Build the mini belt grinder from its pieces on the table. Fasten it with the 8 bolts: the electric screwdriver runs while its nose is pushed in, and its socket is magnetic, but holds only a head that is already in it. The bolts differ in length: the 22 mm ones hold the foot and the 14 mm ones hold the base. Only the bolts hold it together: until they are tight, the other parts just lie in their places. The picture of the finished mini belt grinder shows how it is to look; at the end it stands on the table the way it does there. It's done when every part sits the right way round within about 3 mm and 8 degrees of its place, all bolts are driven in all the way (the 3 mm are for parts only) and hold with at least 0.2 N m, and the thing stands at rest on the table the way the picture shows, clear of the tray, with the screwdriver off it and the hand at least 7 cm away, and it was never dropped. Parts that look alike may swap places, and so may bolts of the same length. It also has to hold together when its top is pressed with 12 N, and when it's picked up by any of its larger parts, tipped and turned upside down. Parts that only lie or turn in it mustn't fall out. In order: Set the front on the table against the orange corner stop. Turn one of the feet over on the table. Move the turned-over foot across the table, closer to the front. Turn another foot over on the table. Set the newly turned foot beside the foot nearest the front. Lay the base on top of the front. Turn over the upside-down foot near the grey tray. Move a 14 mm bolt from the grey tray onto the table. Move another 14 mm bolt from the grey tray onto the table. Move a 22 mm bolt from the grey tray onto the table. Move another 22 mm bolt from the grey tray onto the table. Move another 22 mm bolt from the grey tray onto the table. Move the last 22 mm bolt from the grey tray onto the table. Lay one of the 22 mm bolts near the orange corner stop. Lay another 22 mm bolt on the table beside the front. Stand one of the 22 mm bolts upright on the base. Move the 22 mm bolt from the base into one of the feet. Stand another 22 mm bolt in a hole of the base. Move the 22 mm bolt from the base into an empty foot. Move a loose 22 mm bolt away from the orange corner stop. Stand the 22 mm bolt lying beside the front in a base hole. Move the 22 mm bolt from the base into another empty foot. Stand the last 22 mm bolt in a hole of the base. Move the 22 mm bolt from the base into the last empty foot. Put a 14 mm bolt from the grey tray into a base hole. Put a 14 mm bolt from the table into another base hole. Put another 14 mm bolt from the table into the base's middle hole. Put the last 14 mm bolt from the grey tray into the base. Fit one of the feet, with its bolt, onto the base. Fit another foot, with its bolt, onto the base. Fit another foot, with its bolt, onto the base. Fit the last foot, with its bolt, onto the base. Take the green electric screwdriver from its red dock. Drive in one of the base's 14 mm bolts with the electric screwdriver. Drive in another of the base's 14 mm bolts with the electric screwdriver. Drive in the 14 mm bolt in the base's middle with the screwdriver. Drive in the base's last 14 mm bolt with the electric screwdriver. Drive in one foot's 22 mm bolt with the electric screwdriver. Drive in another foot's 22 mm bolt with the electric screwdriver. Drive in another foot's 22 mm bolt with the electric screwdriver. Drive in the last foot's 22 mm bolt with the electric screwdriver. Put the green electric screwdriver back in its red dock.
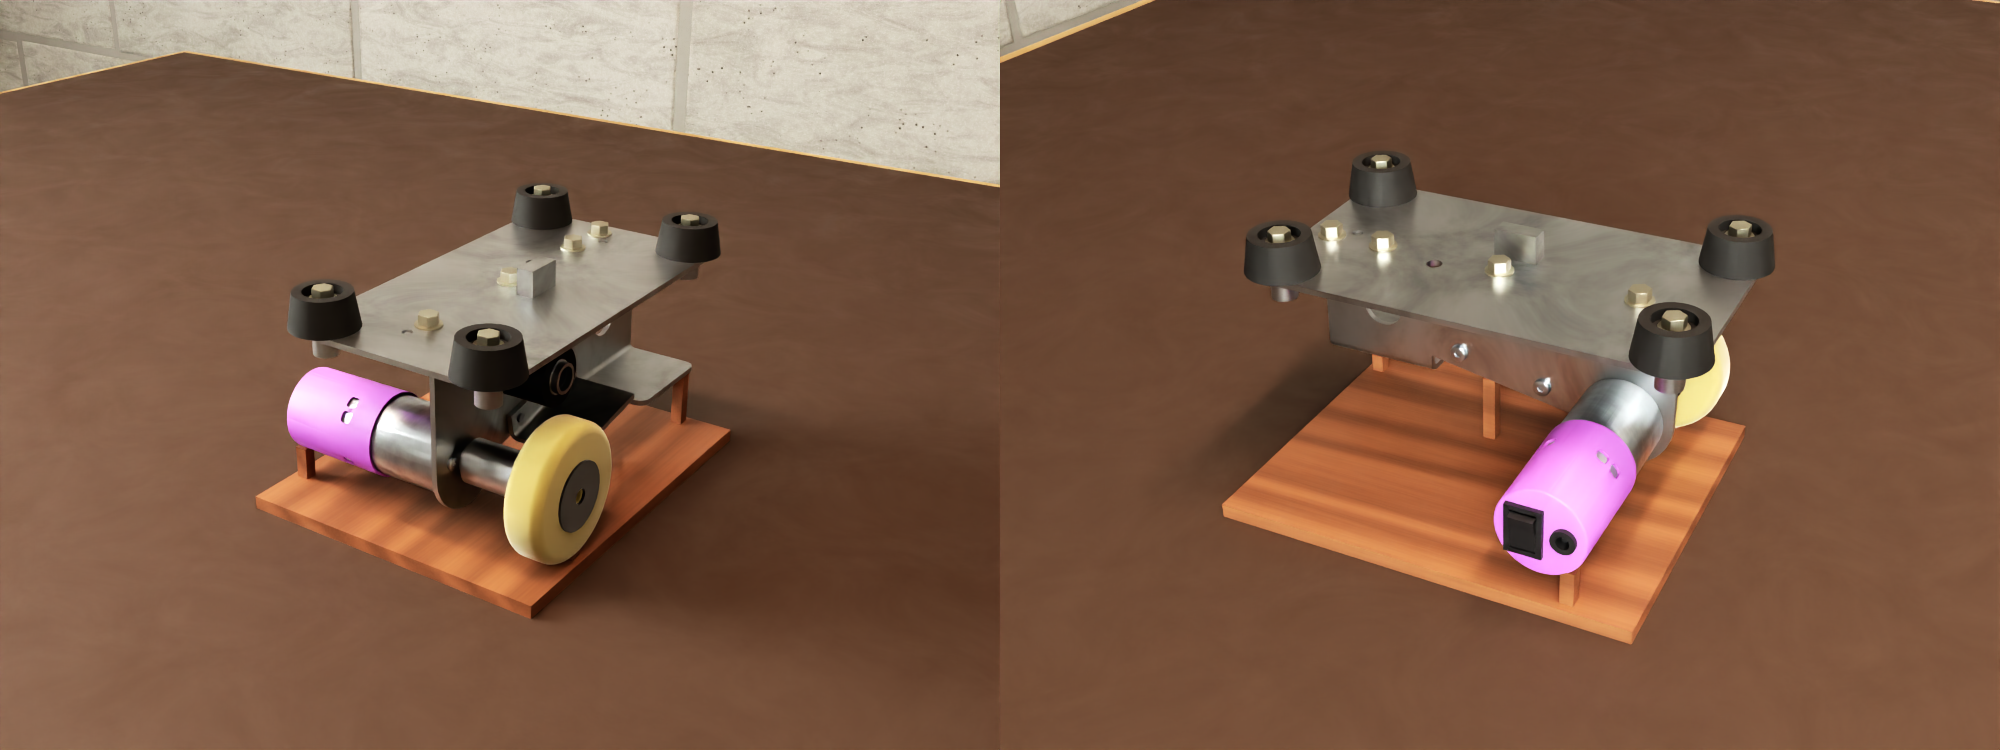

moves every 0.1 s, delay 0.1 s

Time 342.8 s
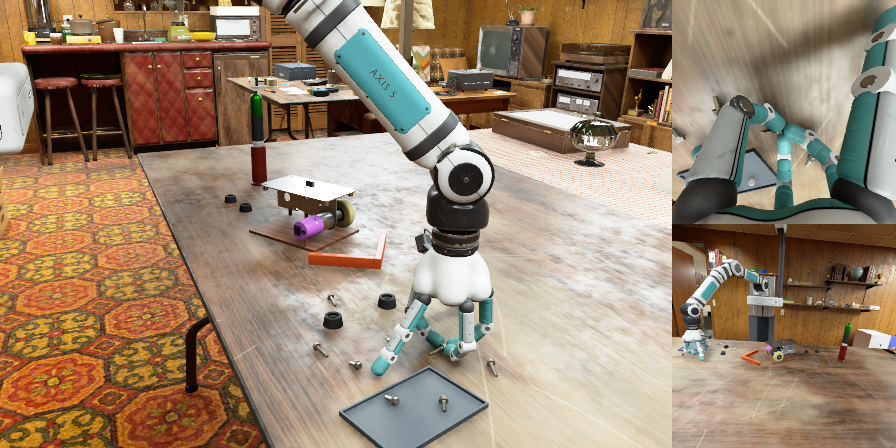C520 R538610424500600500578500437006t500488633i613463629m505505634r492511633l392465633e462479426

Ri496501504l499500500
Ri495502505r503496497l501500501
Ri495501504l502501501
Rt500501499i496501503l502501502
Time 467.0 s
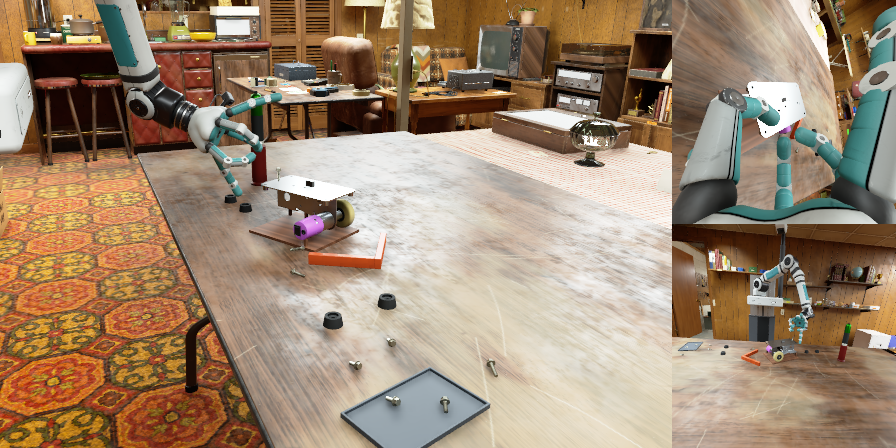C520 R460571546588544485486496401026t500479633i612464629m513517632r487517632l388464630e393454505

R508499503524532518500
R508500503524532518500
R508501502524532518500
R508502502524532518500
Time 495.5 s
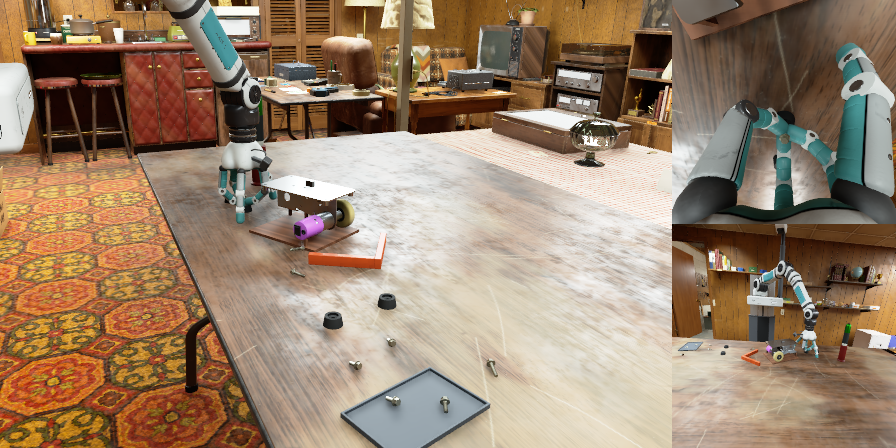C520 R447607568499600499404499528000t500494632i589471645m505507632r494507632l411471645e414471504

hold
hold
R500500499
hold
hold
R499499499
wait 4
R500500499
hold
hold
hold
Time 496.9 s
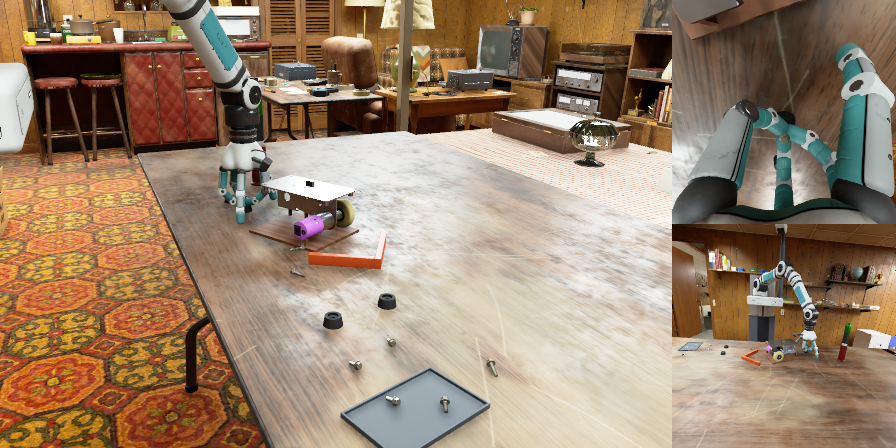C520 R447607568499600500404499528000t500494632i589471645m506507632r495507632l411471645e414471504

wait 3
Rt500510492m494493494r508492491
Rt500503498m498498499r503497498
Rt500499500m500501500r500501500
hold
Rt500499499m501501500r499501500
Rm501501500r499501500
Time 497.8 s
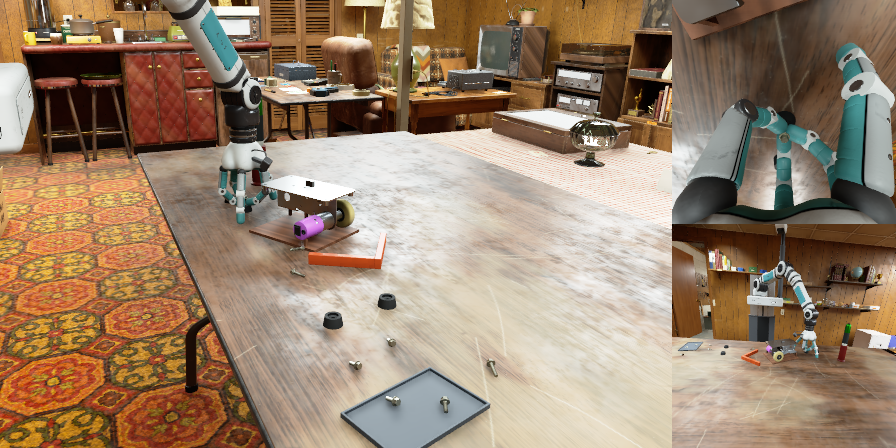C520 R447607568499600500404499528002t500492632i589471645m506507632r494508633l411471645e414471504

Rt500496500i502500499m502503500r497503500l498500499
Rt500491500i510497495m504507500r495507500l490497495
Rt500486500i516495491m506509501r492511500l484495491
Rt500487501m504506501r492511501
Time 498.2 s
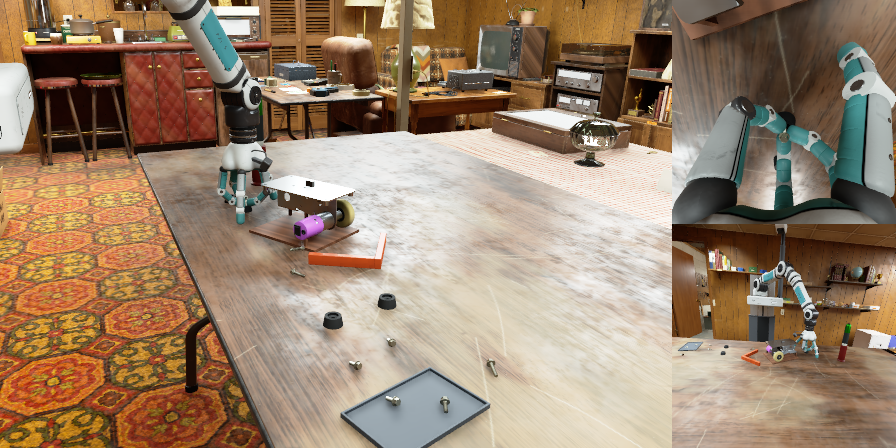C520 R447607568499600500404499528008t500489631i591470644m508510631r493510631l408470644e414472504

Ri512496491r495507501l488496491
Rt500500501i510497492m501502501r500500501l491497492
Rt500503500l493498494
Rr502497500
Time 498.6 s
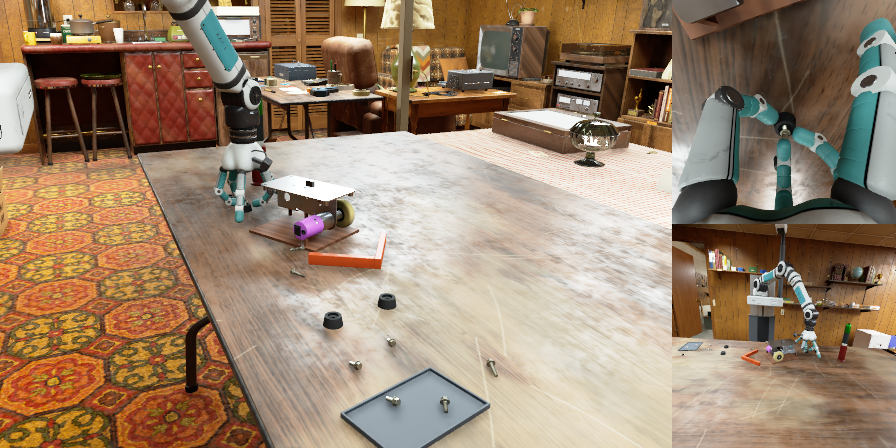C520 R447607568499600500404499528028t500476632i608465633m511515632r486519632l392465633e414472504

Rt500502500i502499498m501502502
Rr501499500l499500499
Rm501502502
Rm501503502
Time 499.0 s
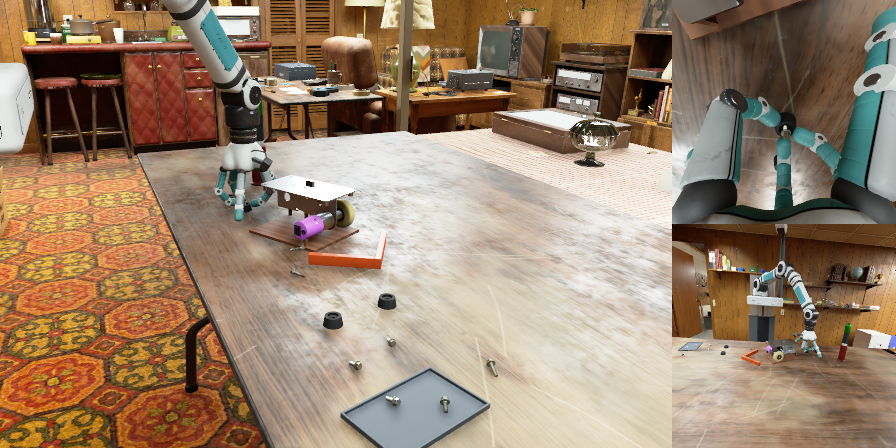C520 R447607568499600500404499528024t500480632i612463630m511515632r488517632l388464630e414471504

hold
hold
R499499499
hold
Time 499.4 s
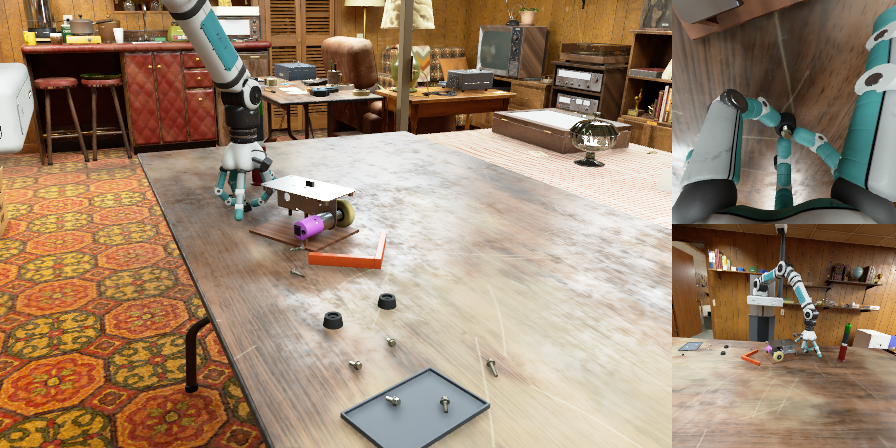C520 R447607568499600500404499528024t500480633i613463629m511516632r488517633l387464629e414471504

Rm502502502
hold
hold
hold
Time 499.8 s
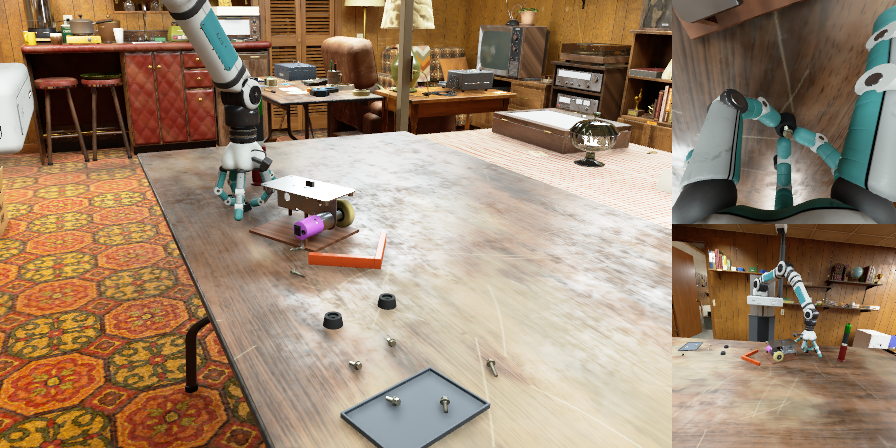C520 R447607568499600500404499528024t500480633i613463629m512516632r488517633l387464629e414471504

hold
Rm501502503
hold
hold
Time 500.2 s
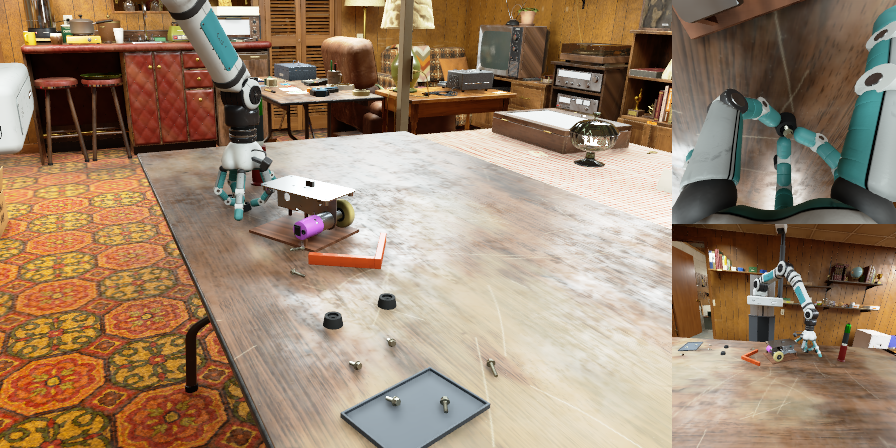C520 R447607568499600500404499528024t500480633i613463629m512516633r488517633l387464629e414471504

hold
hold
hold
Rm501503502
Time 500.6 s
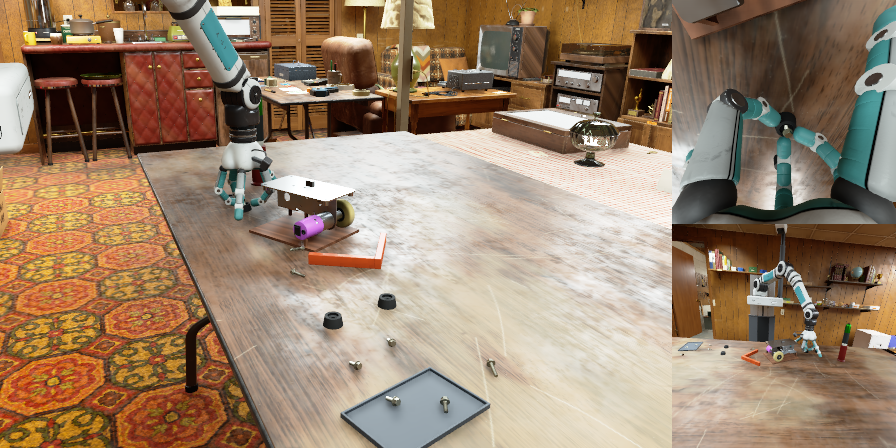C520 R447607568499600500404499528024t500480633i613463629m512516633r488517633l387464629e414471504

hold
hold
hold
hold
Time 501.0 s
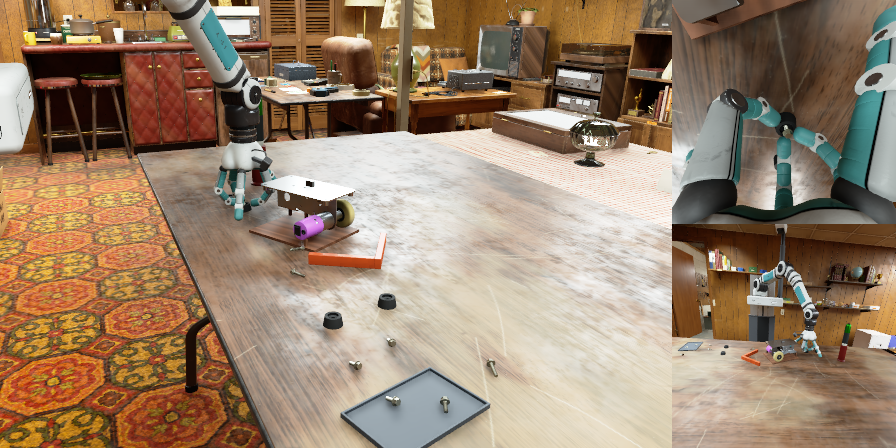C520 R447607568499600500404499528024t500480633i613463629m512516633r488517633l387464629e414471504

hold
hold
hold
hold
Rm502503502
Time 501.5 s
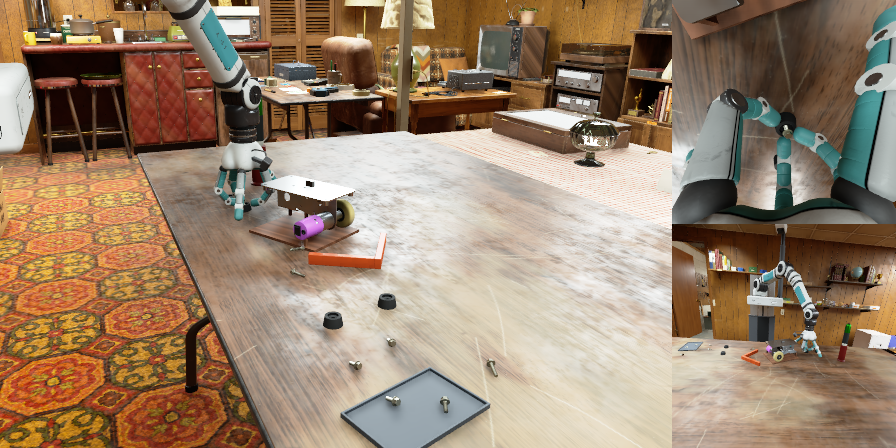C520 R447607568499600500404499528024t500480633i613463629m511516633r488517633l387464629e414471504

hold
hold
hold
hold
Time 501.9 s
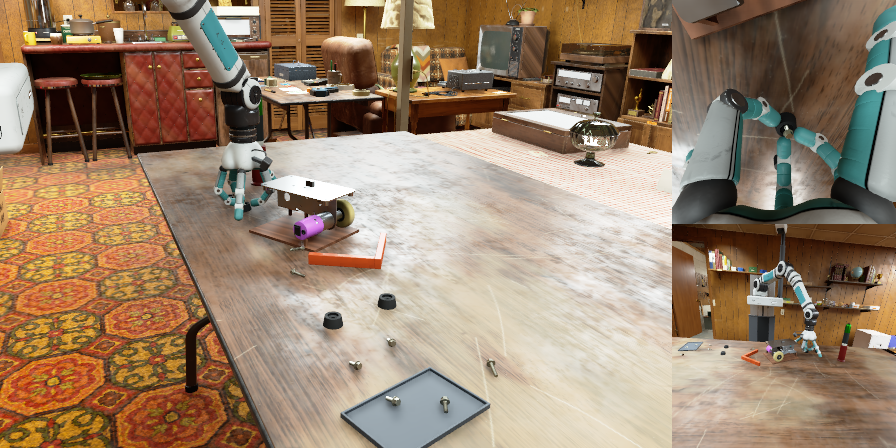C520 R447607568499600500404499528025t500480633i613463629m512516633r488517633l387464629e414471504

hold
hold
hold
hold
hold
hold
Rm501502502
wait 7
Rm501501501
hold
hold
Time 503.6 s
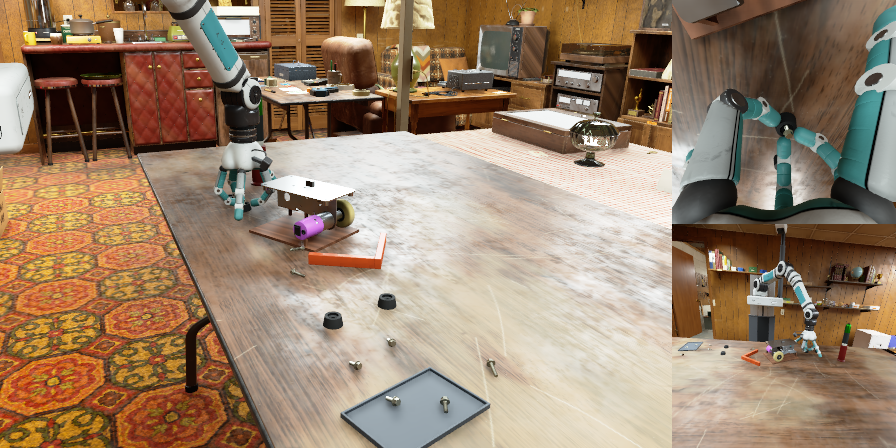C520 R447607568499600500404499528025t500480633i613463629m512516633r488517633l387464629e414471504

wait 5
Rm501502502
hold
hold
hold
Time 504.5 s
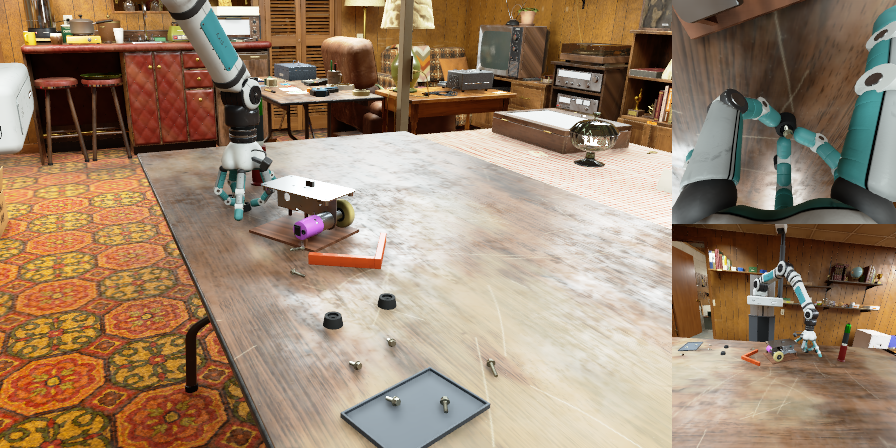C520 R447607568499600500404499528024t500480633i613463629m512516632r488517633l387464629e414471504

Rm501501502
hold
hold
R500495499
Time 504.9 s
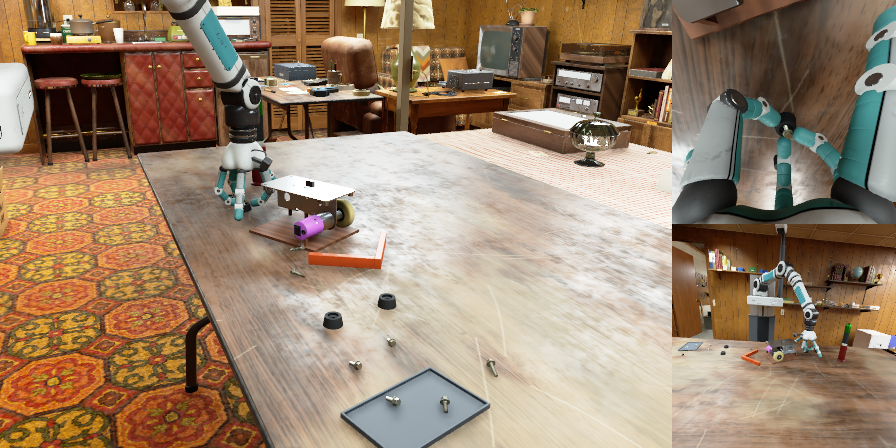C520 R447607568499600500404499528024t500480633i613463629m512516632r488517633l387464629e414471504

R500488499m501501502
R502479495501502499500m499499500
R506471488500505499500t500502499i497501503m498497498r501498499l503501503
R511465482500510500500i494502505m498497497l504501504
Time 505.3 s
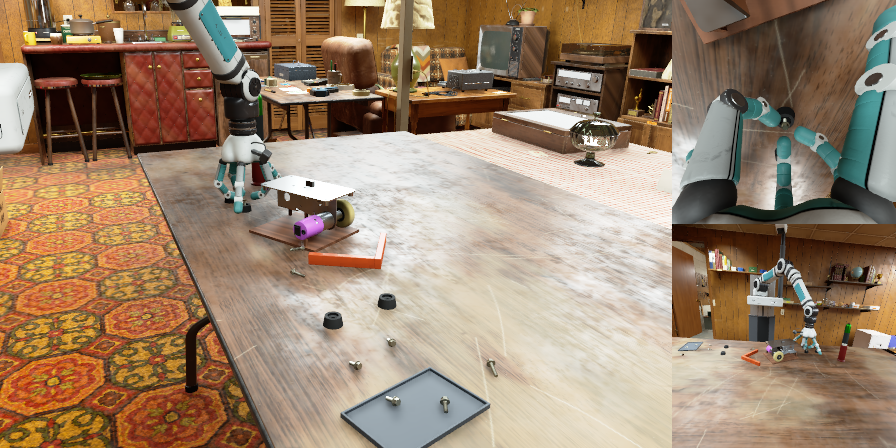C520 R448601566500600500405500530024t500480633i613463629m512516634r488516633l387464629e414467503

R516462478500514500500t500502499i494502505r501498499l506501505
R521462472500517500500t500502499i494502505m499498499r501499499l506502505
R524464467500518500500i494502505l506502505
R525469464499519500500i494502504r501499500l506502504
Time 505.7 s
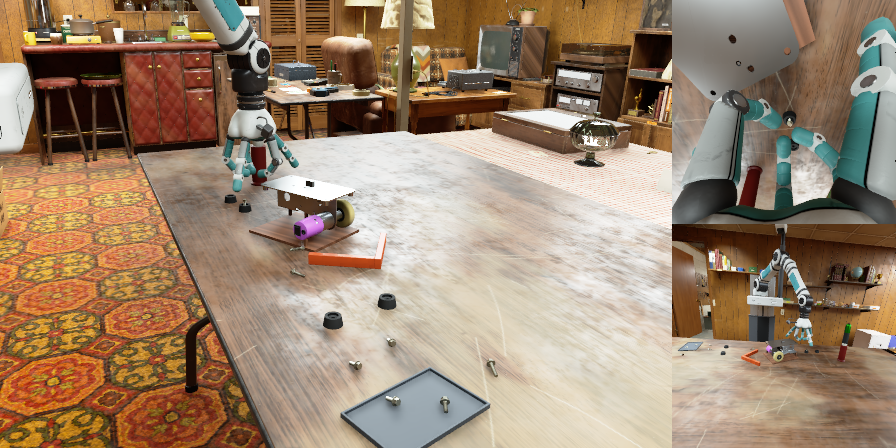C520 R456586556500600500413500550019t500483631i606465635m510514631r489515631l394465635e416453495

R525474463499519500500t500499501i508498493m501501501r500500501l493498494
R526480461500519500500
R527487457500518500500
R528494455499518500500
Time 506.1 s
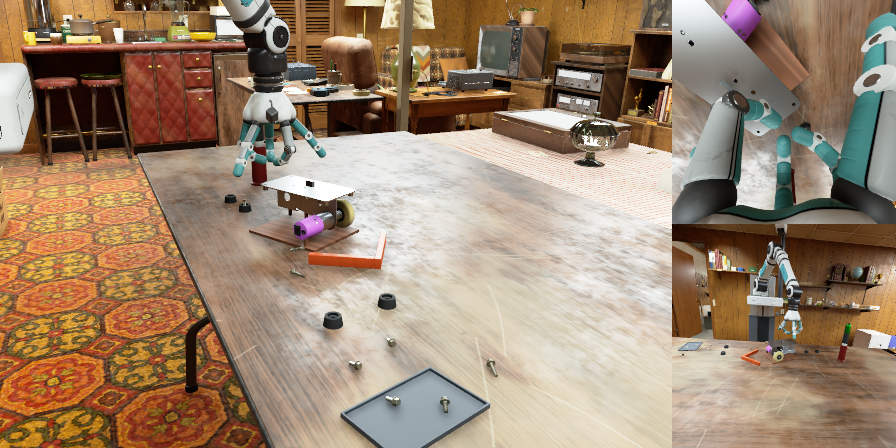C520 R467576540500600501431500572020t500482632i611464631m511514632r489514632l389464631e420443485

R529499455499518500500
R529501455500517500500
R529500456500517500500
R529498455499517500500
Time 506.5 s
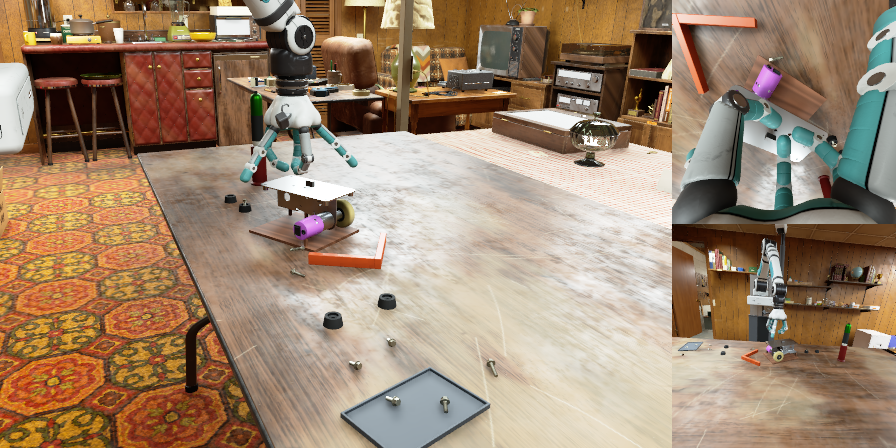C520 R479576524500600500449500586020t500482632i613464629m511514632r489515632l388464630e426440475

R529497455499517499500
R529498455500518499500
R529501455500518500500
R529502455500517500500
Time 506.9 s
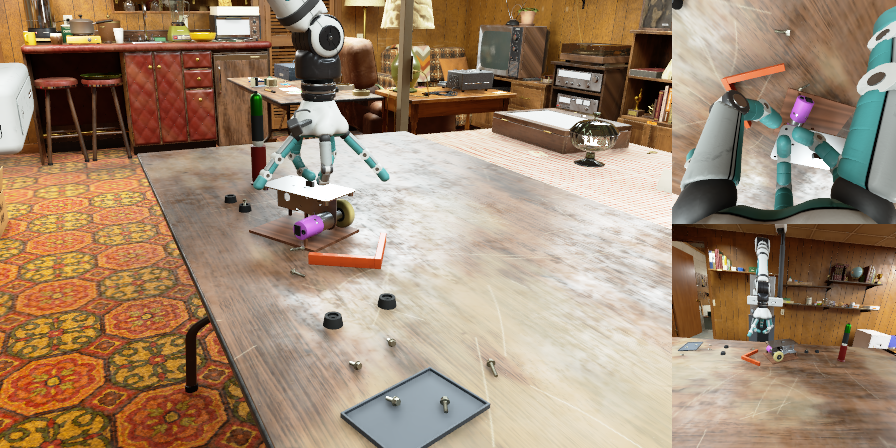C520 R492575505500600500474500596020t500482632i613464629m511514632r489515632l388464630e432439466

R529500456500517500500
R528498457499518499500
R528499457499518499500
R528499458500517500500
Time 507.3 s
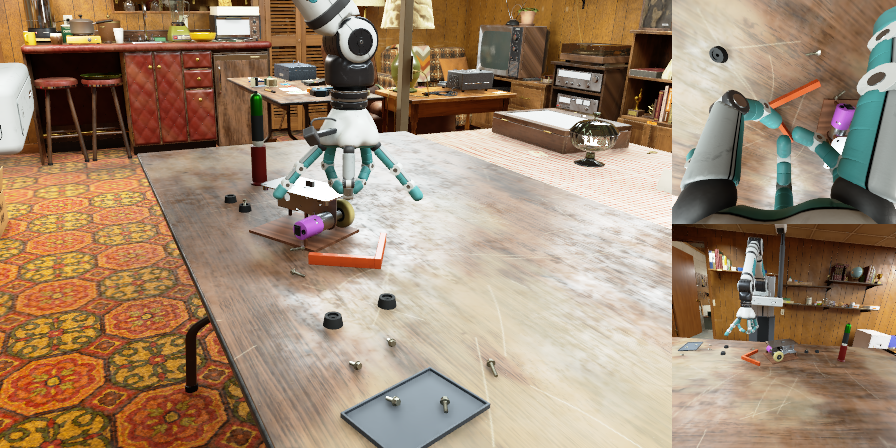C520 R506576485500600500503500600020t500482632i613464629m511514632r489515632l388464630e439441457

R529497458500517500500
R530496458500518499500
R529498458499518499500
R529500458499517500500
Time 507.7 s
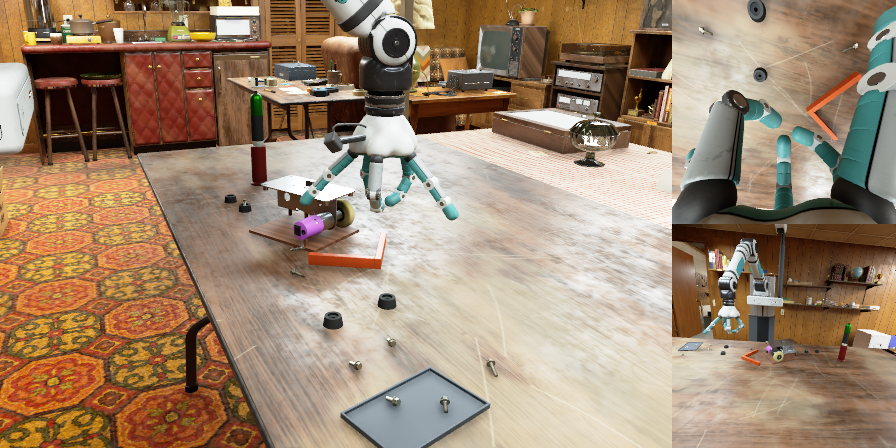C520 R519575467500600500529500596020t500482632i613464629m511514632r489515632l388464630e445444448

R530501457500517500500
R530500455500517499500
R528499456500518499500
R527502458500518500500
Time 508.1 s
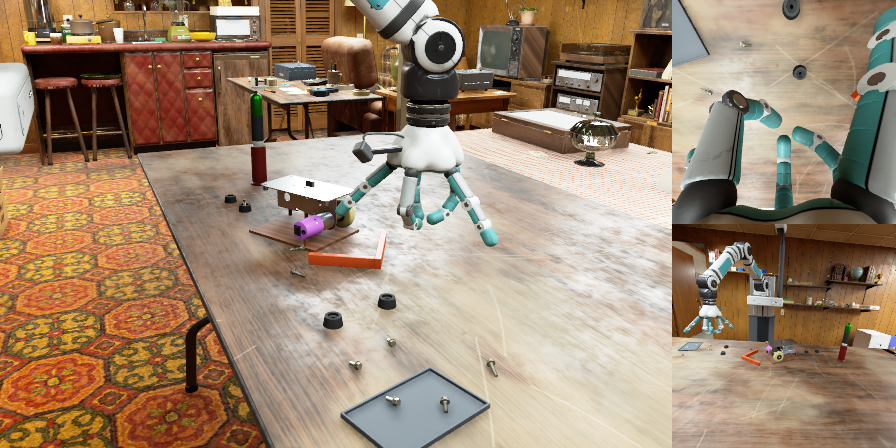C520 R532575449500600500553500585020t500482632i613464629m511514632r489515632l388464630e451450439

R528507459500518500500
R527513460499518499500
R524518460499519499500
R522524463500519499500
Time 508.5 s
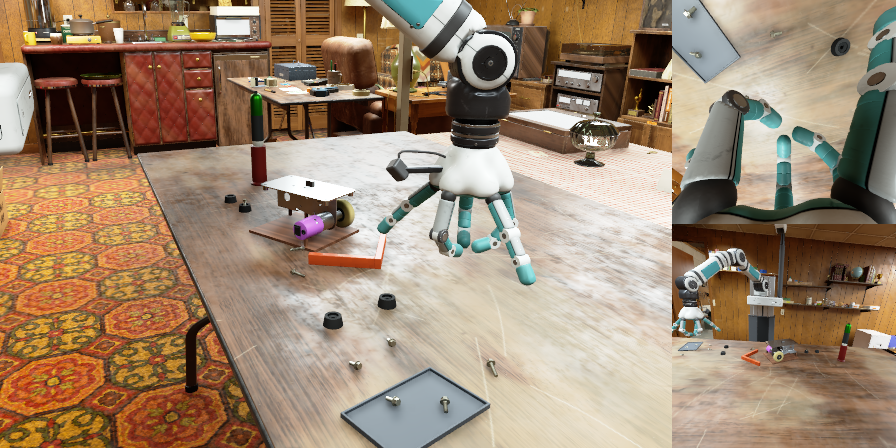C520 R543579433499600500571501570020t500482632i613464629m511514632r489515632l388464630e457462431

R523530466500518499500
R522532470500516499500
R520530475500514499500
R514523481499511499500
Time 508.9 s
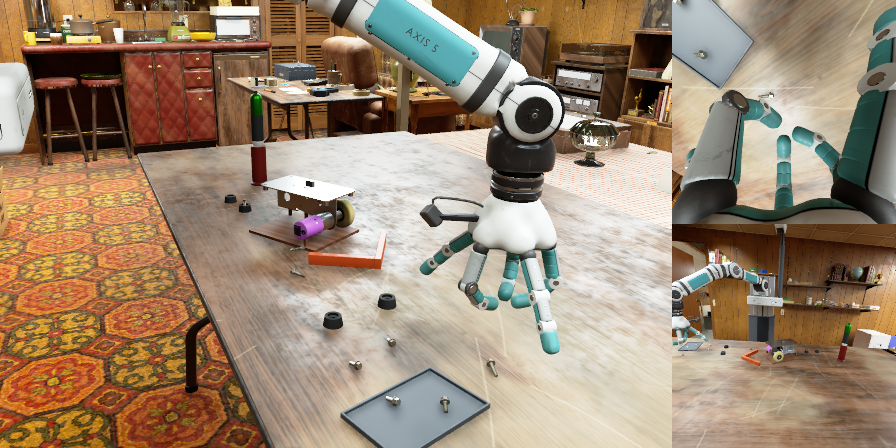C520 R555592417499600500589500546020t500482632i613464629m511514632r489515632l388464630e462483424

R507516488499508499500
R503508494500505499500
hold
hold
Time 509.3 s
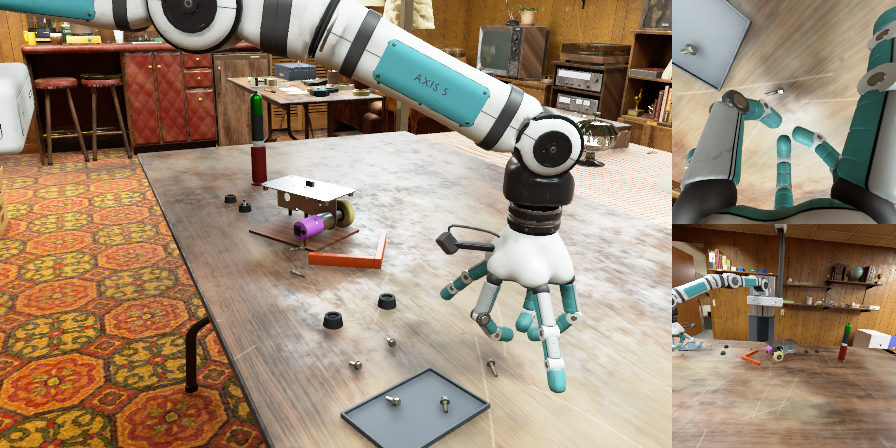C520 R558599413500600500593500536020t500482632i613464629m511514632r489515632l388464630e463500421

hold
hold
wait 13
R496502500500501500500
R492506501500503500500
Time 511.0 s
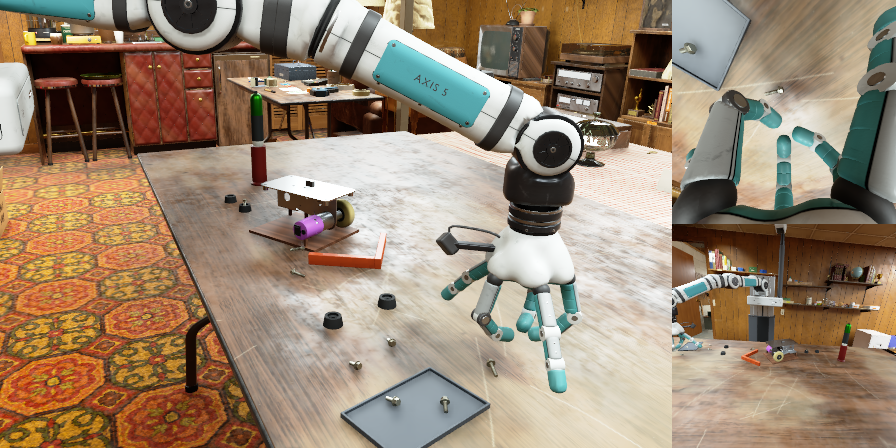C520 R558599413500600500593500537020t500482632i613464629m511514632r489515632l388464630e463500421

R487512503500505500500
R482516504500507500500
R483519504500507500500
R489517502
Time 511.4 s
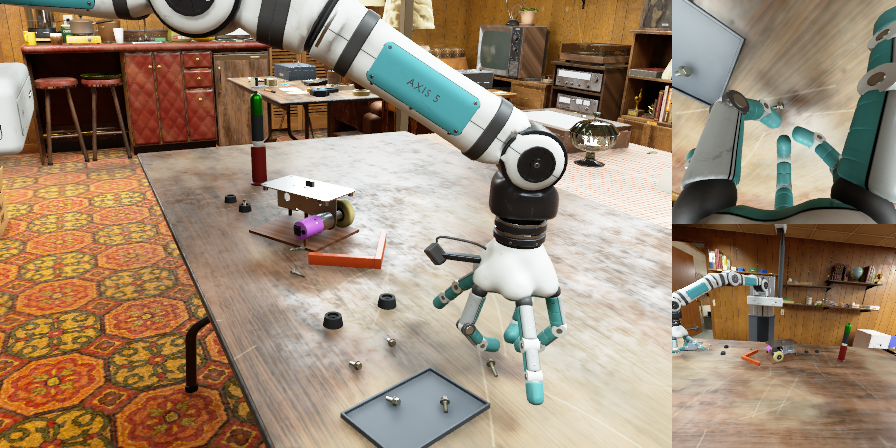C520 R555603413500600500595500532020t500482632i613464629m511514632r489515632l388464630e463495421

R494514500500502500500
R497508500
R498503500
hold
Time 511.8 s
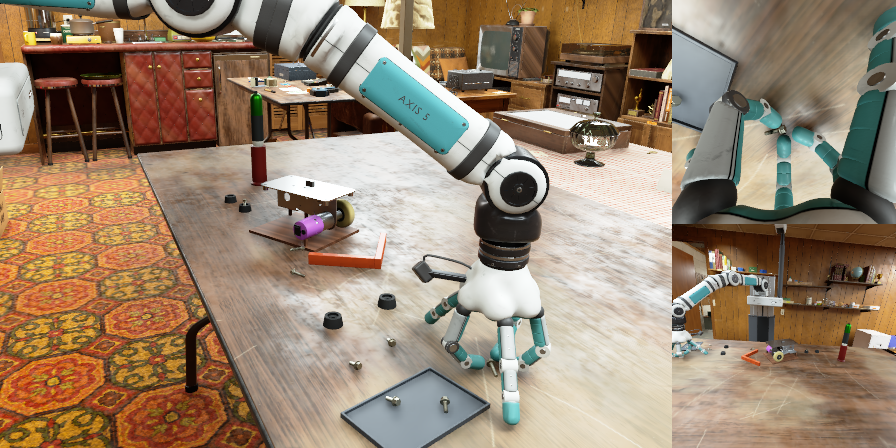C520 R551611414500600500597500526020t500482632i613464629m511514632r489515632l388464630e463496421

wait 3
Rm500501501r500500501
R499500501
hold
hold
R498499500t500501501m499499501r501499501
Rt500504500m497496500r503496500
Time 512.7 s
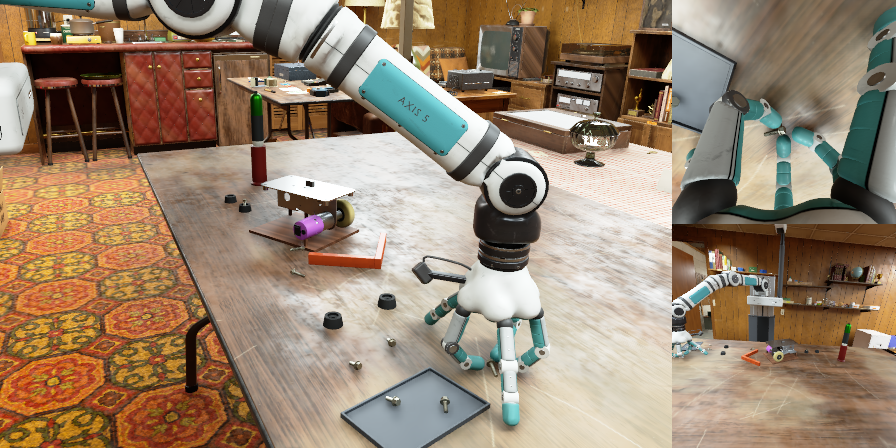C520 R551611414500600500597500526020t500482632i613464629m511514632r489514632l388464630e463496421

Rt500505500m497496500
Rt500505500m497496500r503496500
Rt500505500m497496500r503496500
Rt500499500m497496500r501500500
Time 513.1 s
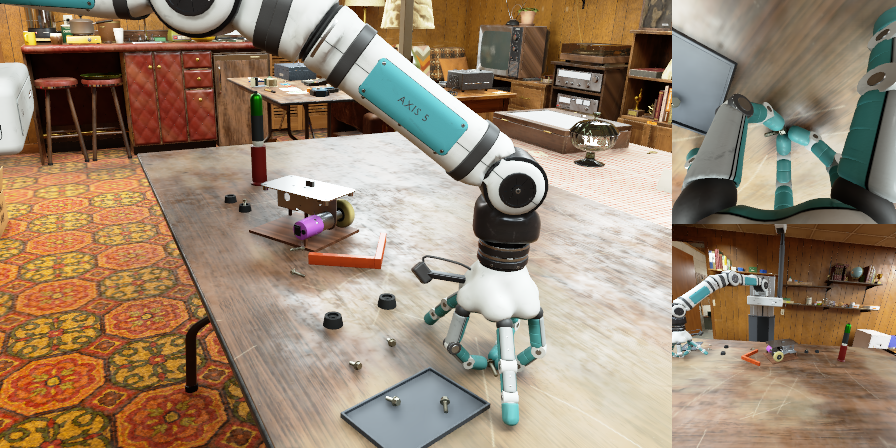C520 R551611414500600500597500526010t500487633i613464629m507510633r492510633l388464630e463496421

Rt500499500m497496500r500501500
Rt500502499m499499499r501498499
R499500500t500505497i496501504r502497498l504501503
Rt500505498i495501505l506502505
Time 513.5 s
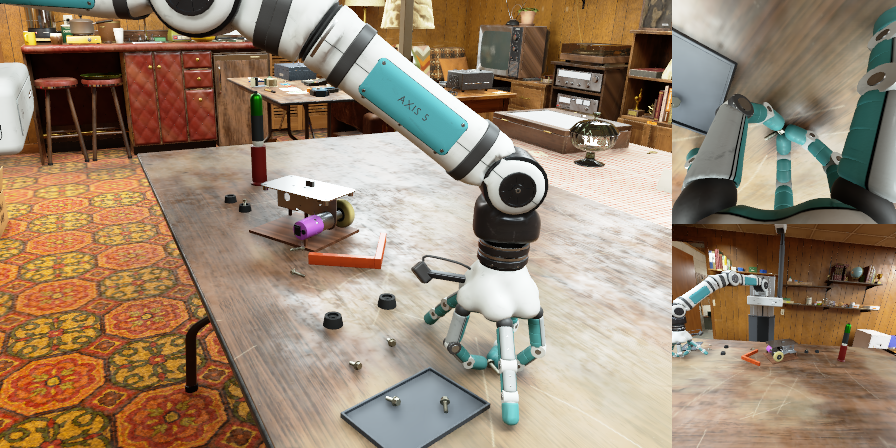C520 R551611414500600500597500526007t500487633i613464629m506507633r492510633l388464630e463496421

Rt500503498i494502505m500500499l506502505
Rt500502499i495501504l505502504
R499499500t500503498i496501503m499499498r502497498l506502504
R499497500i494502505r502496498l506502505
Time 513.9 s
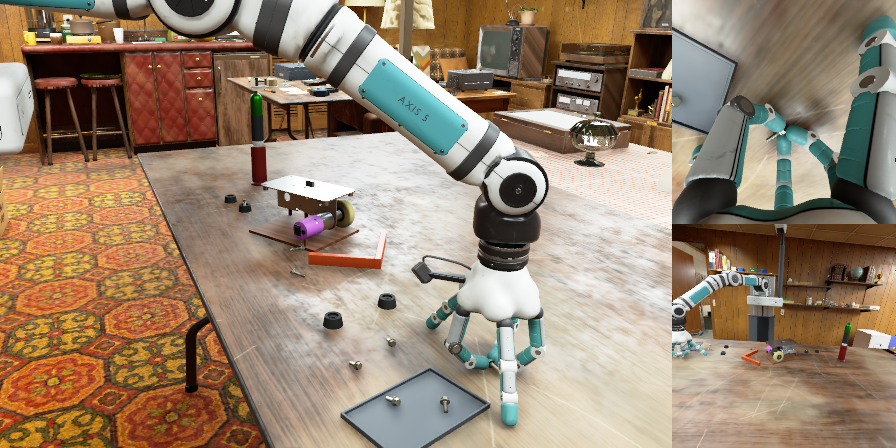C520 R551611414500600500597500526007t500489632i608465634m506508632r493510633l393466634e463496421

R499496500l506502504
Ri494502504l506502504
R499498500i497501502m499500500l507502504
Rr502496497
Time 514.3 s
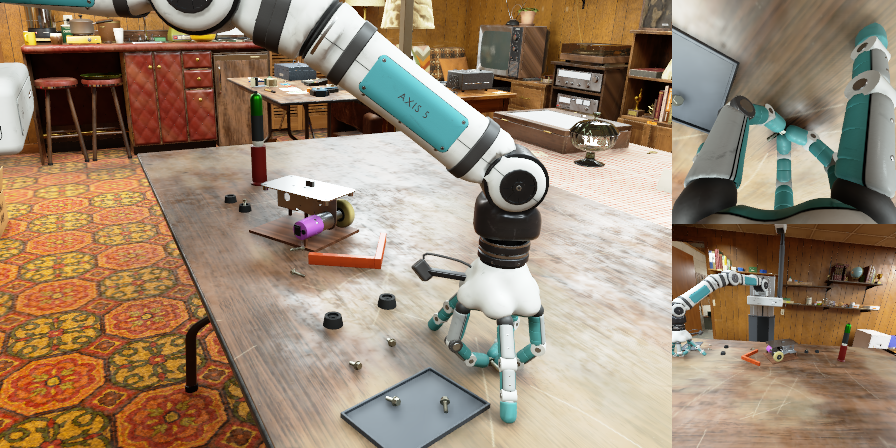C520 R551610414499600500597501526006t500489632i603467637m506508631r493510633l398467638e463495421

Ri495501503l504501503
hold
Rl504501503
Ri495502503l505501503
R499501500t500502499
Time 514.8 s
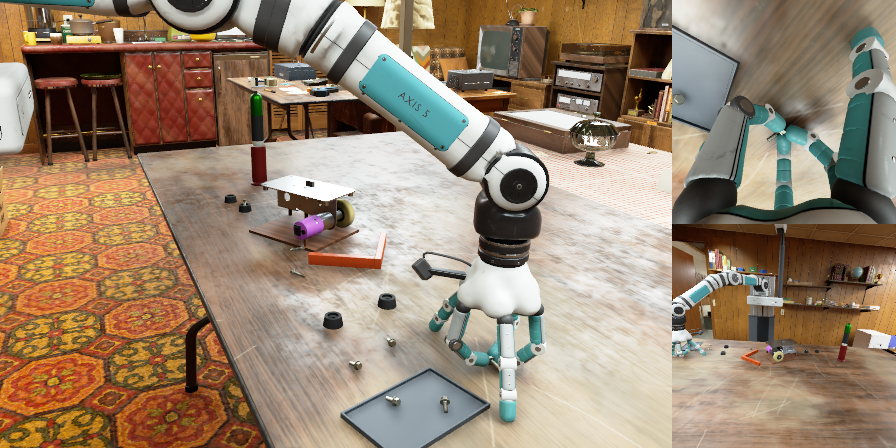C520 R551609414499600500597501526006t500489632i601467639m506508632r493510633l400468639e463495421

R499502501l504501502
R498503501i497501502l503501502
Rm499500500l503501502
Rt500501499i499501501r501498498l502500501
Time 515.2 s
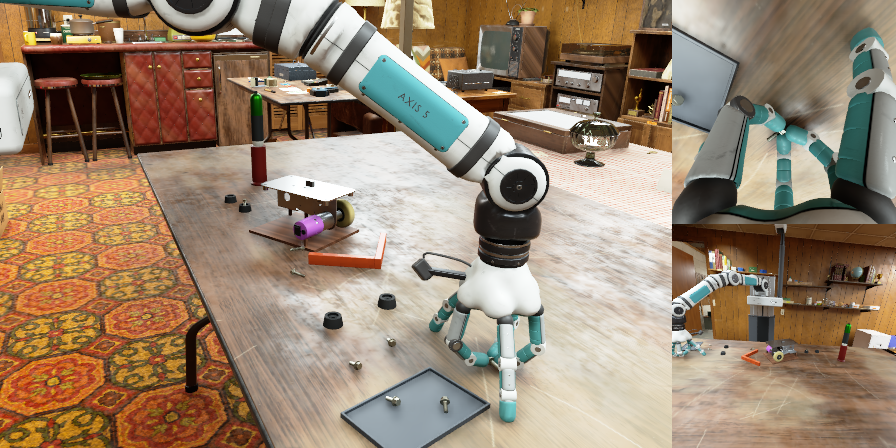C520 R551610414499600500597501526007t500489633i600467639m506508632r493510633l399467639e463495421

Rt500501500i499500500m499500500r500499500l501500500
Rt500499500i499500500m500501500r500501500
Ri499500500m501501500r499501500
Rt500499500m501501500
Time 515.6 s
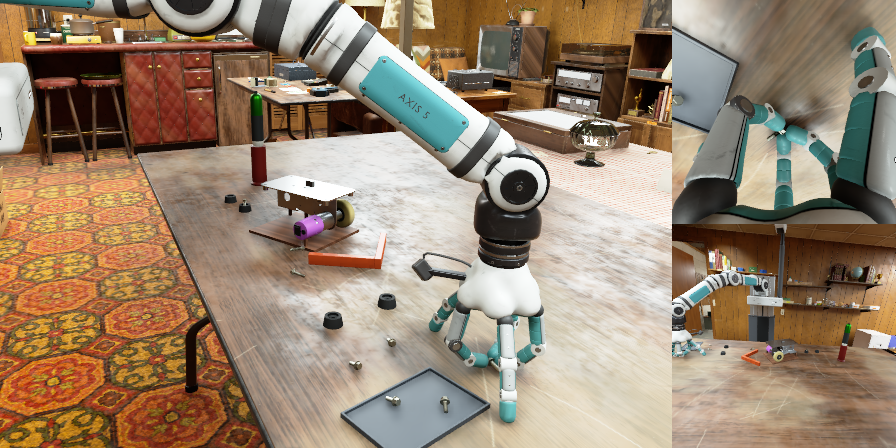C520 R551610414499600500597501526008t500488633i600467638m506508632r492510634l399467638e463495421

Rt500498500i499501501m501502500r499501500
Rt500495500m503504500r497504500
Ri502500499m504505500l499499499
Ri509497494r498503499l492497495
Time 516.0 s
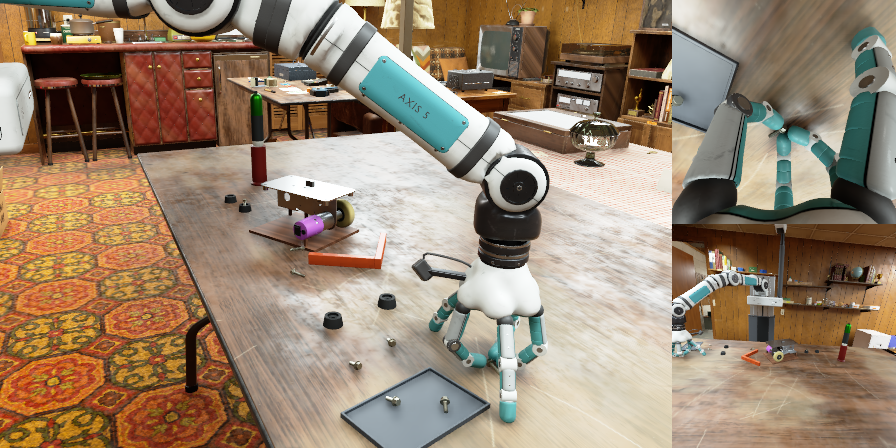C520 R551610414499600500597501526014t500484633i601467638m508511632r490513633l399467638e463495421

Rl491497494
R499501500i508498494l492497494
Ri506498495l495498495
Ri503499497l497499497
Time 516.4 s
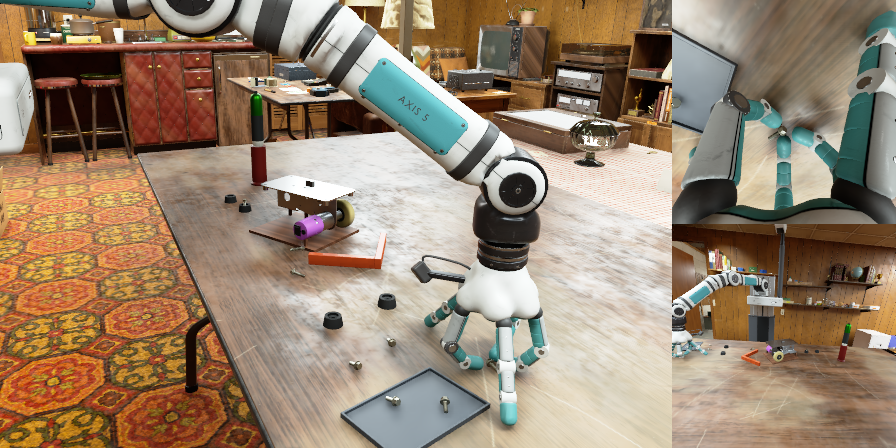C520 R550611414499600500597501526020t500483633i610464632m511514632r489515632l389464631e463496421

hold
hold
hold
R499495500
R499491500
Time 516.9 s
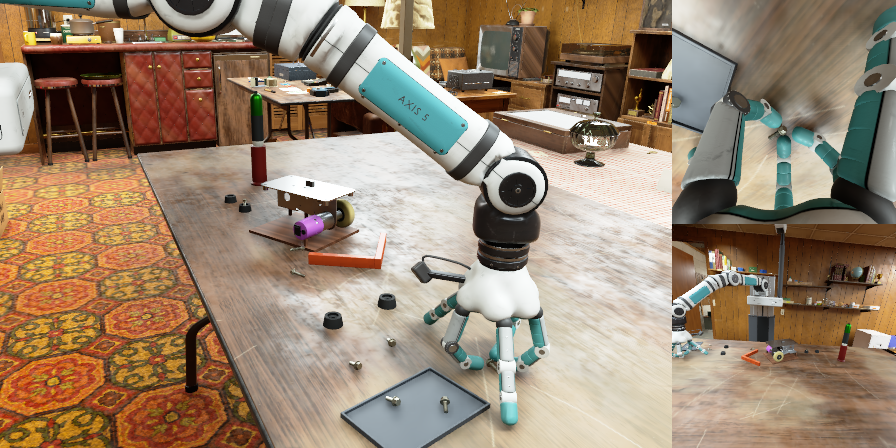C520 R550611414500600500597500526020t500482633i613463629m511514632r489515632l389464631e463496421

R502486499
R506484497
R510482496
R513483495
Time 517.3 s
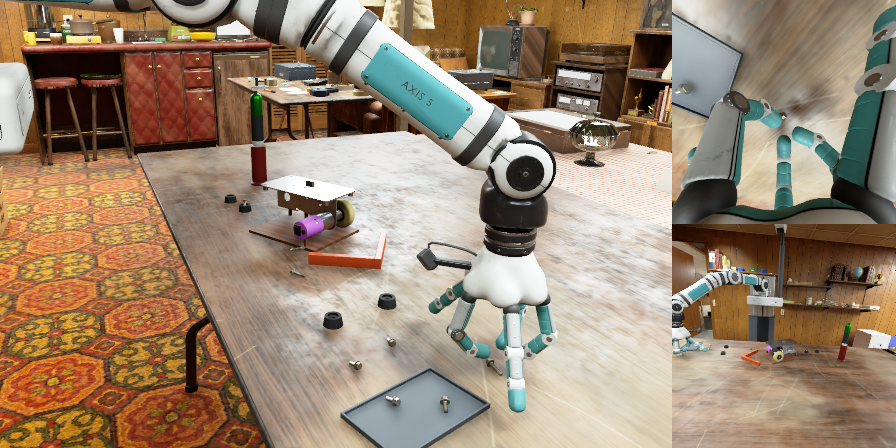C520 R553605413500600500597500526020t500482633i613463629m511514632r489515632l389464631e463493421

R513485494
R509489495
R505492497
hold
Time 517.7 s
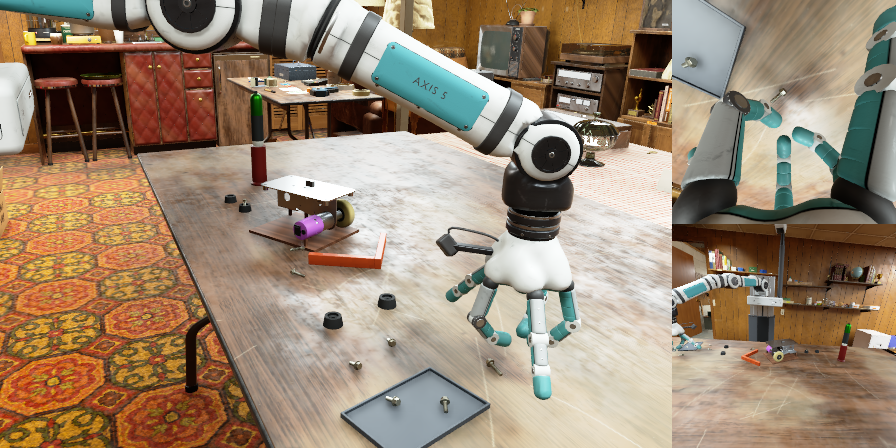C520 R558600411499600500597501526020t500482633i613463629m511514632r489515632l389464631e463500420

hold
hold
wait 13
R498499500500499500500
R496501501500496500500
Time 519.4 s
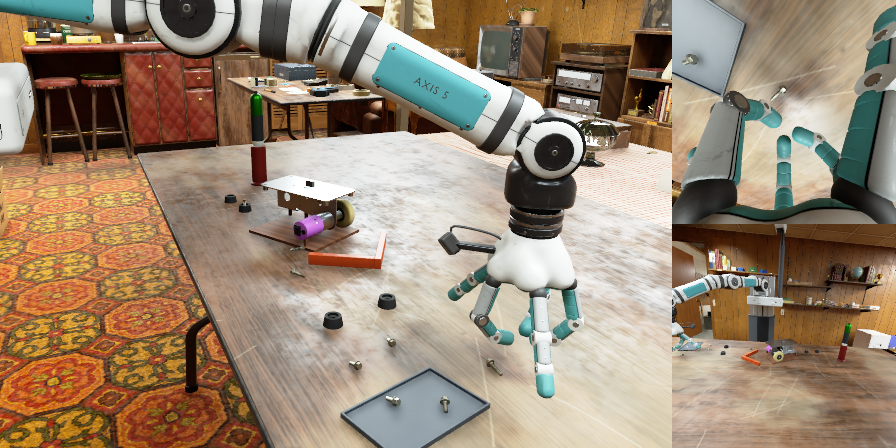C520 R558599411500600500597500526020t500482633i613463629m511514632r489515632l389464631e463501420

R494503503500492500500
R491505504500487499500
R489506505500484499500
R488507505500483500500
